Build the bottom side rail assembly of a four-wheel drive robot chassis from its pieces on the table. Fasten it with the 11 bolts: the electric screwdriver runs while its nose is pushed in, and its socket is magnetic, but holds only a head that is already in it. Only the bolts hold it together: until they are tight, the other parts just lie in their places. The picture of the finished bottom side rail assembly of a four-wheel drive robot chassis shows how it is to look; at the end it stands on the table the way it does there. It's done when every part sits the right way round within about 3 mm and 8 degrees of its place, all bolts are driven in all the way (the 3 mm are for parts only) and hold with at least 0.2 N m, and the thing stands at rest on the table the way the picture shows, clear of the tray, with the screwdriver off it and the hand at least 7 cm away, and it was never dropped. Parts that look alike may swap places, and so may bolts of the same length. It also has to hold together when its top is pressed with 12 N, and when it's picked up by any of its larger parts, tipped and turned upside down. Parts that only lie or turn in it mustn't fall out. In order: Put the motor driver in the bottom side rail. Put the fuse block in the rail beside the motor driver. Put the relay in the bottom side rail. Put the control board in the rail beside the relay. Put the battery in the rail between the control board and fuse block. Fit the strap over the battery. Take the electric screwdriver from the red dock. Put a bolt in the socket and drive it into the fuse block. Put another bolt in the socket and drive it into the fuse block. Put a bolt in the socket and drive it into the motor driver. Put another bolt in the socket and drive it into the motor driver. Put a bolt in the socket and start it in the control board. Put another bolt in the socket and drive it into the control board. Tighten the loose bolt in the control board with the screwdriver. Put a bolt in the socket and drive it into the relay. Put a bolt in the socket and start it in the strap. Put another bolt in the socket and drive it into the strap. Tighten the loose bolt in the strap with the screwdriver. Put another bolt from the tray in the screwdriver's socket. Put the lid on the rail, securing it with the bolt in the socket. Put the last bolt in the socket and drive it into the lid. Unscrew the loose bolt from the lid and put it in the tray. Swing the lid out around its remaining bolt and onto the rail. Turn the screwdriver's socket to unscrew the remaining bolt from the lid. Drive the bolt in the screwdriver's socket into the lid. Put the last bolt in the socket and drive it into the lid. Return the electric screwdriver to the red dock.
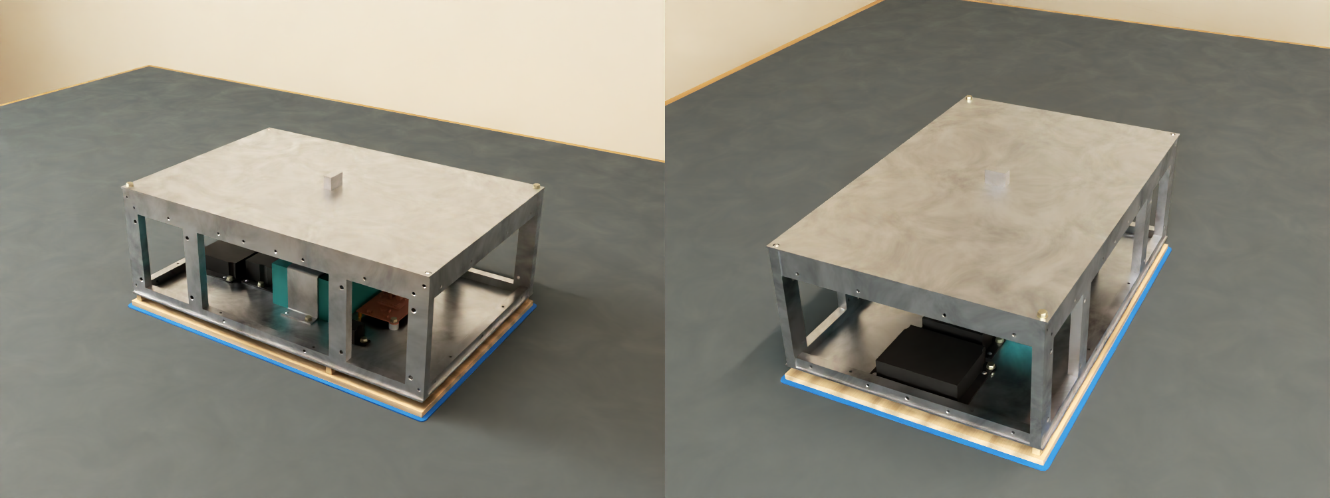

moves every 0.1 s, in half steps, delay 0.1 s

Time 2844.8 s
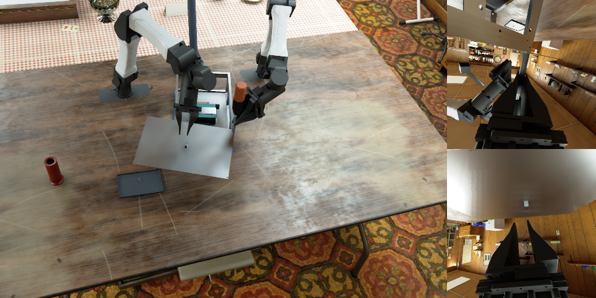C551 R492785491491570429600508495022 L537788509422524442560501420011

R507518486496514491500
R506512492
hold
hold
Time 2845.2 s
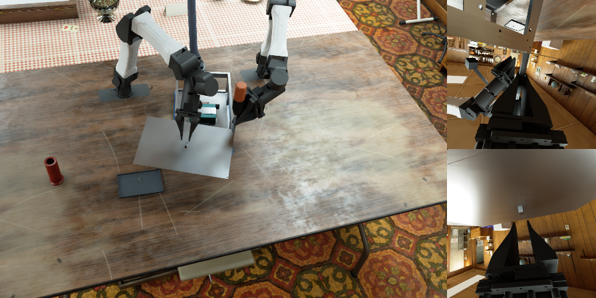C551 R494789489488569428599501485022 L537788509422524442560501420011

hold
hold
hold
hold
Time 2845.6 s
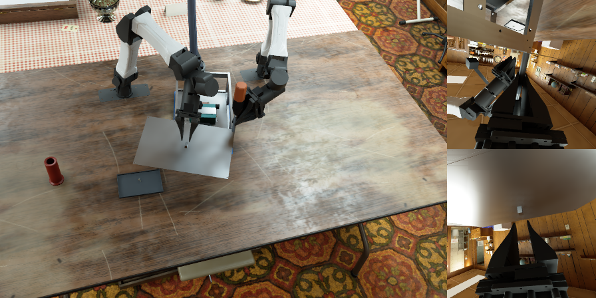C551 R494789489488569428599501485022 L537788509422524442560501420011

hold
hold
hold
hold
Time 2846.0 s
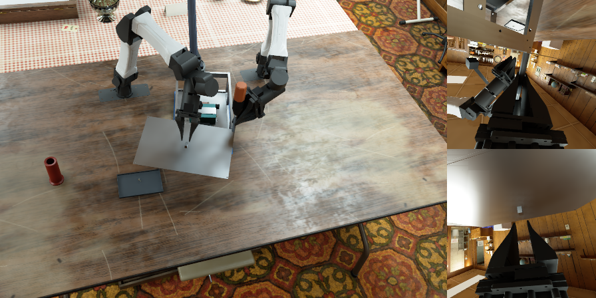C551 R494789489488569428599501485022 L537788509422524442560501420011

hold
hold
hold
hold
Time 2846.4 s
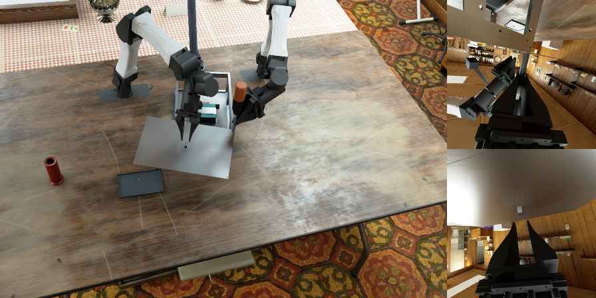C551 R494789489488569428599501485022 L537788509422524442560501420011

hold
hold
hold
hold
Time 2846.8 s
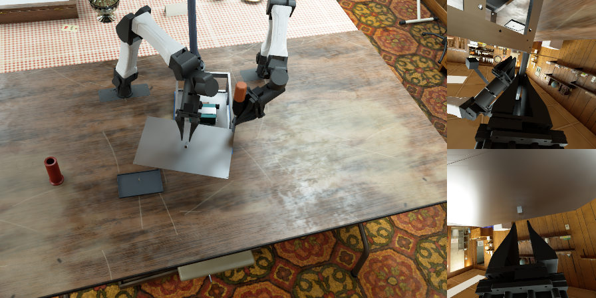C551 R494789489488569428599501485022 L537788509422524442560501420011

hold
hold
hold
hold
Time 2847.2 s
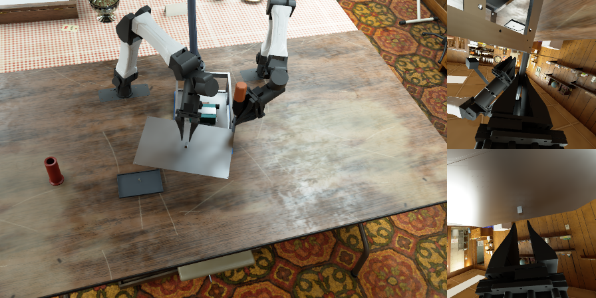C551 R494789489488569428599501485022 L537788509422524442560501420011

hold
hold
hold
hold
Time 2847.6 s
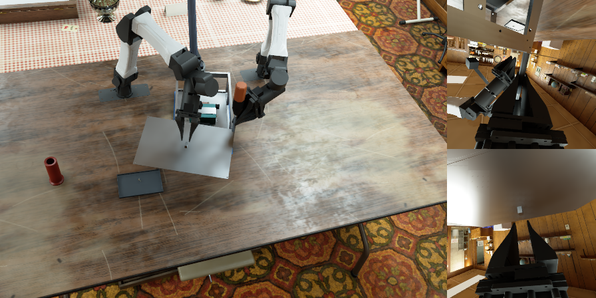C551 R494789489488569428599501485022 L537788509422524442560501420011

hold
hold
hold
hold
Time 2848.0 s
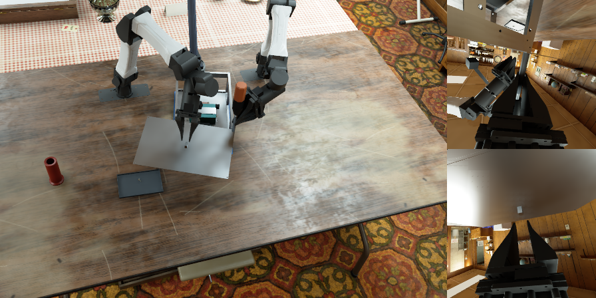C551 R494789489488569428599501485022 L537788509422524442560501420011

hold
hold
hold
hold
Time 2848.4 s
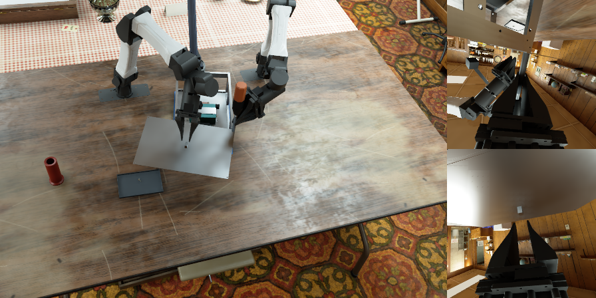C551 R494789489488569428599501485022 L537788509422524442560501420011

hold
hold
hold
hold
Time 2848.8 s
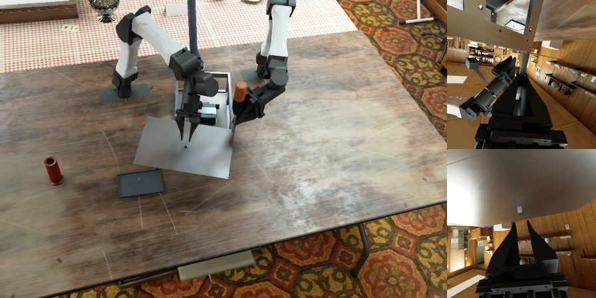C551 R494789489488569428599501485022 L537788509422524442560501420011

hold
hold
hold
hold
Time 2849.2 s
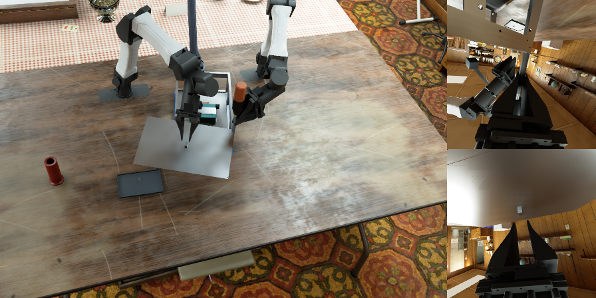C551 R494789489488569428599501485022 L537788509422524442560501420011

hold
hold
hold
hold
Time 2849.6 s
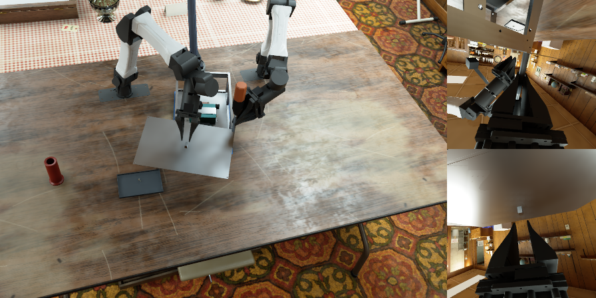C551 R494789489488569428599501485022 L537788509422524442560501420011

hold
hold
hold
R501504498
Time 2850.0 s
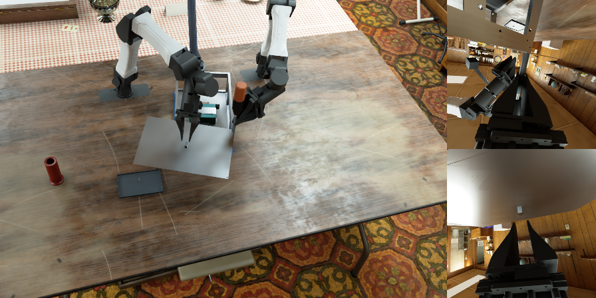C551 R494789489488569428599501485022 L537788509422524442560501420011

R503508499499500502500
R503512499
R503514499499500502500
R503514499
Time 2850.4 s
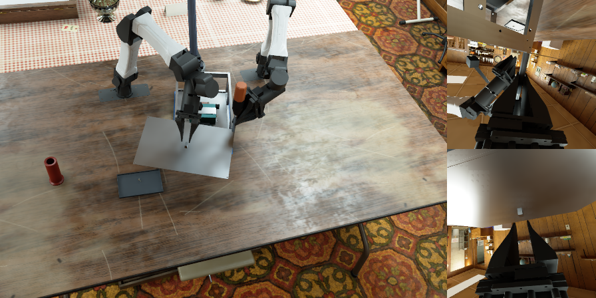C551 R494790489488568428599502485022 L537788509422524442560501420011

R503512499
R502510501
R502510501
R501512498
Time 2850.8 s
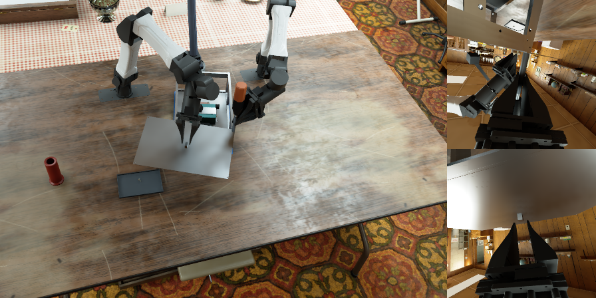C551 R494792489488568428599502485022 L537788509422524442560501420011

R501510498
R503508499
hold
hold
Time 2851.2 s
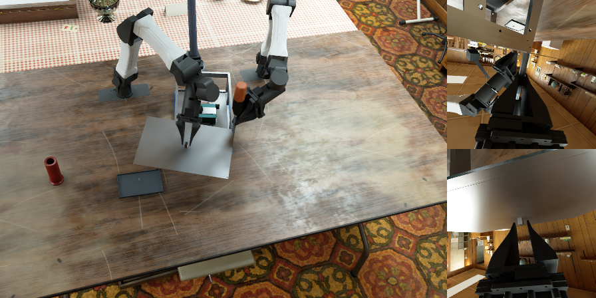C551 R494794489488568428599502485022 L537788509422524442560501420011

R500502500499500502478
hold
hold
hold
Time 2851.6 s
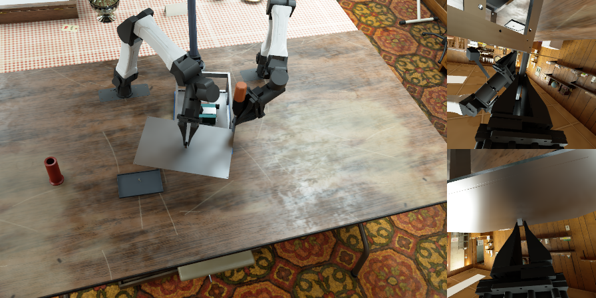C551 R494794489487568428599503485007 L537788509422524442560501420011

hold
hold
hold
hold
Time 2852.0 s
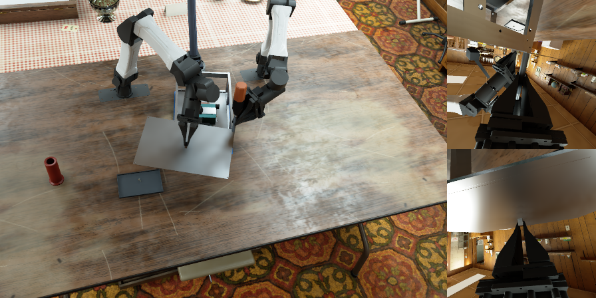C551 R494794489487568428599503485007 L537788509422524442560501420011

hold
hold
hold
hold
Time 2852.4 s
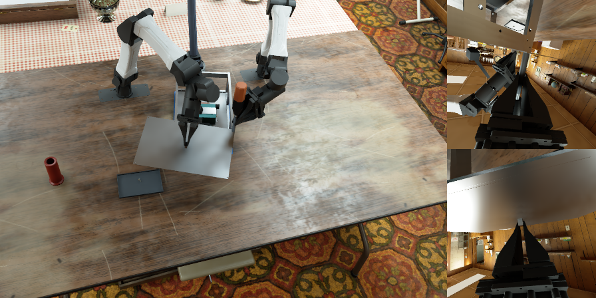C551 R494794489487568428599503485007 L537788509422524442560501420011

hold
hold
hold
hold
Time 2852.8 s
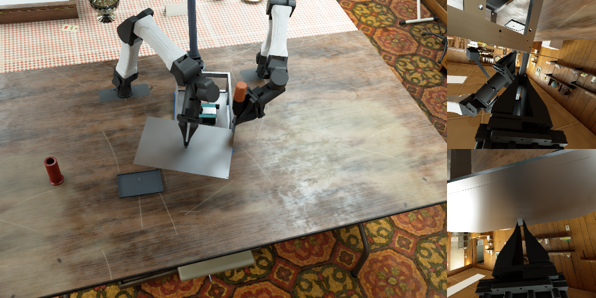C551 R494794489487568428599503485007 L537788509422524442560501420011

hold
hold
hold
R504500497499500497500
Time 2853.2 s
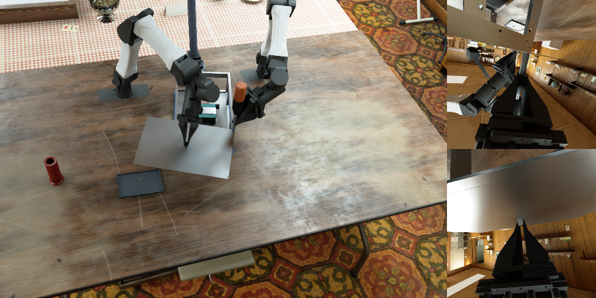C551 R494794489487568428599503485007 L537788509422524442560501420011

R512496486496496496500
R522490473490492493500
R528488467489490490500
R527488464491490491500
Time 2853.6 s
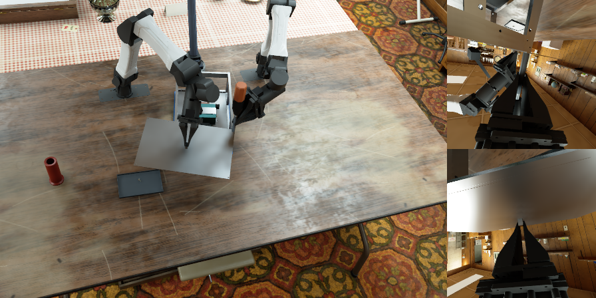C551 R495794488489568427599503488007 L537788509422524442560501420011

R526488466491490491500
R527488469491490491500
R527488469491490491500
R529488470492490489500
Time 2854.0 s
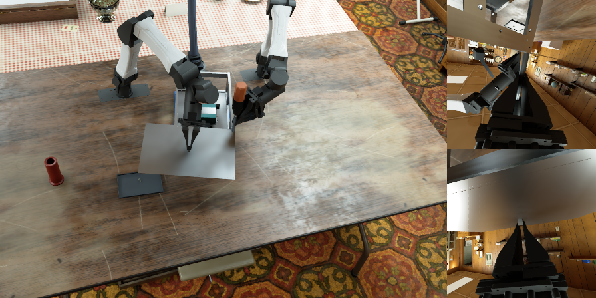C551 R497794484495567426600503497007 L537788509422524442560501420011

R529488470492490489500
R529488470492490489500
R531486469492490489500
R531486469492490489500
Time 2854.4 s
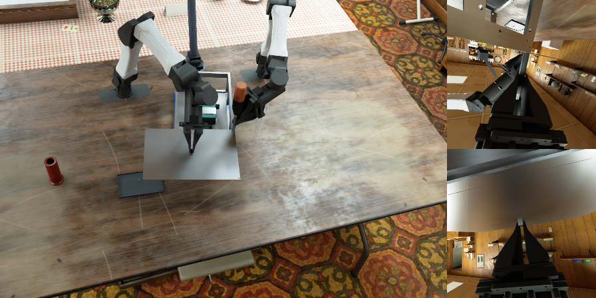C551 R499794481502567426600503505007 L537788509422524442560501420011

R529484470491490491500
R529484470489490490500
R530482472491490491500
R531482473492490489500
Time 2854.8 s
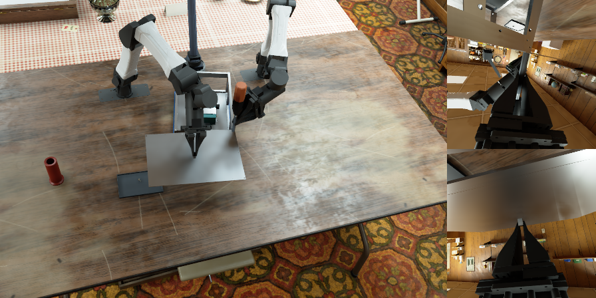C551 R502794478509567427599503514007 L537788509422524442560501420011

R531480473492490489500
R531480473492490489500
R532480471492490489500
R531482473492488489500
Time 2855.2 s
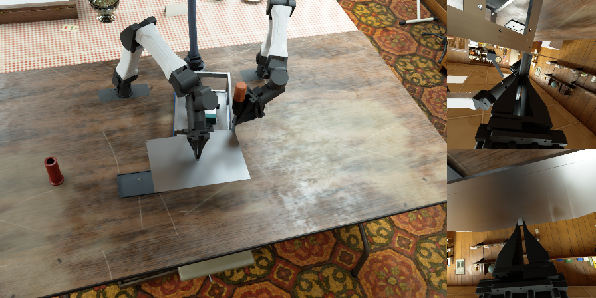C551 R504794475514567428598503522007 L537788509422524442560501420011

R531480473492488489500
R531480473492488489500
R533478474492488489500
R534480477491488491500
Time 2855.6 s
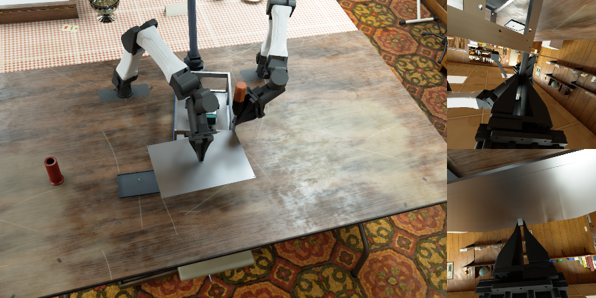C551 R507794473520568429595503530007 L537788509422524442560501420011

R534480477491488491500
R534480477492488489500
R536480478492488489500
R537478476491488491500
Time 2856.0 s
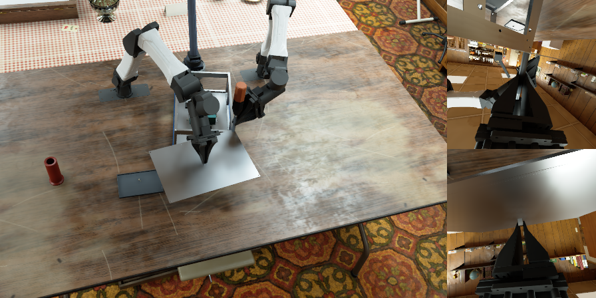C551 R510794471526567431593503538007 L537788509422524442560501420011

R537478476491488491500
R537480476492488489500
R537480476492488489500
R536480478492488489500
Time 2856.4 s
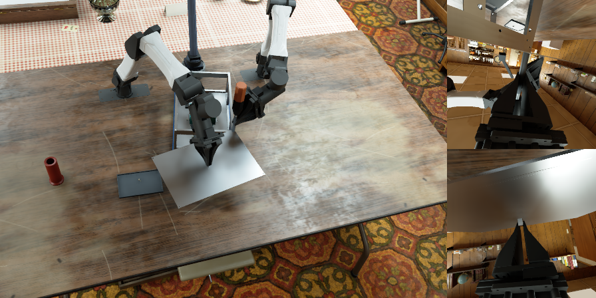C551 R514794469532568434589503546007 L537788509422524442560501420011

R535480480492488489500
R535478480492490489500
R535478480491488491500
R535478480491488491500
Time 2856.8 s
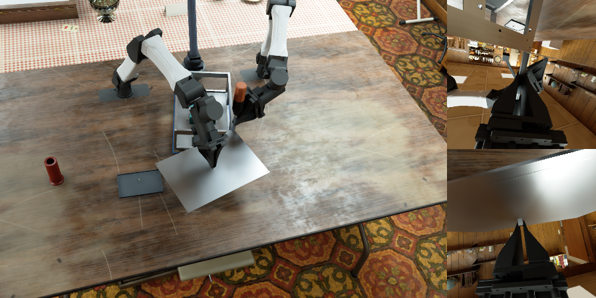C551 R518794467538567437584503553007 L537788509422524442560501420011

R537478480492488489500
R537478480492488489500
R537478480492488489500
R537478480493488492500
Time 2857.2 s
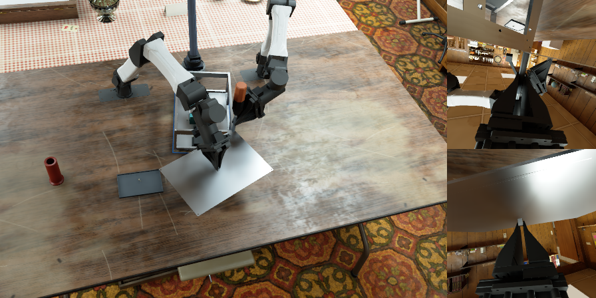C551 R521794466543567440580503560007 L537788509422524442560501420011

R536478482493488492500
R533478483492488489500
R532478485492490489500
R534478486491488491500
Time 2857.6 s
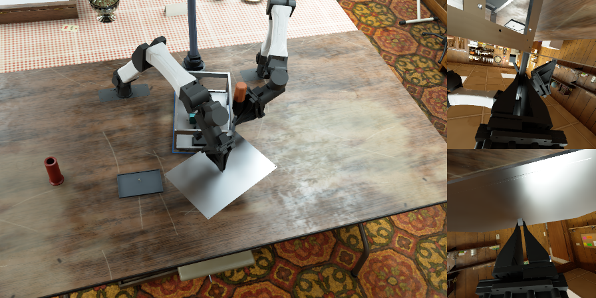C551 R525794465548567444574503567007 L537788509422524442560501420011

R535478484493488492500
R535478484493488492500
R535476484491488491500
R535474484492488489500
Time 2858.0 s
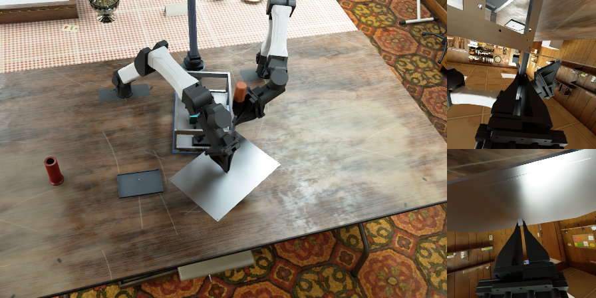C551 R529794464552568448568503573007 L537788509422524442560501420011

hold
hold
R511480488492500494500
R505484487493502496500
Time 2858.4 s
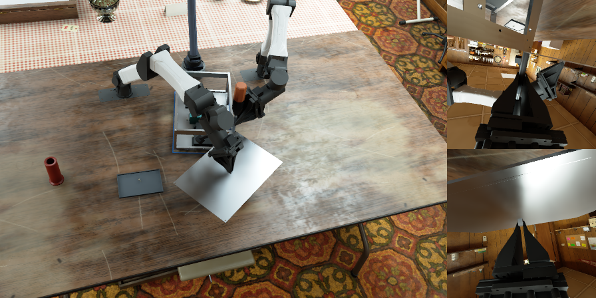C551 R531794464555568452564502577007 L537788509422524442560501420011

R504484488
R505484489493502496500
hold
hold
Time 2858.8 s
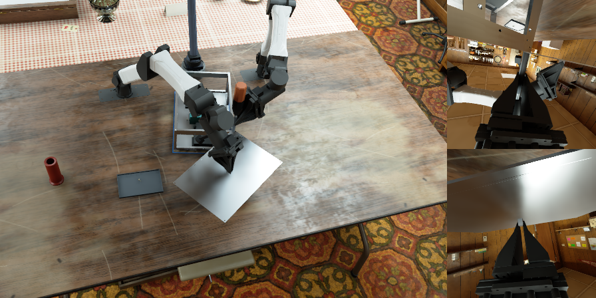C551 R531794464555568451565502576007 L537788509422524442560501420011

hold
hold
hold
hold
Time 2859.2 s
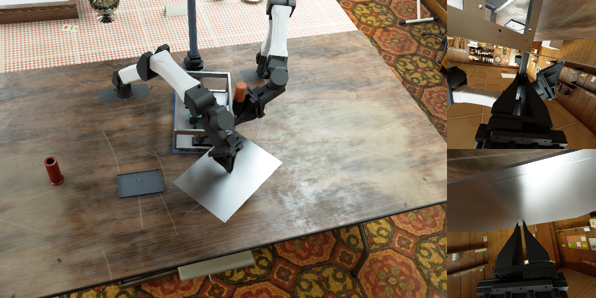C551 R531794464555568451565502576007 L537788509422524442560501420011

hold
hold
hold
hold
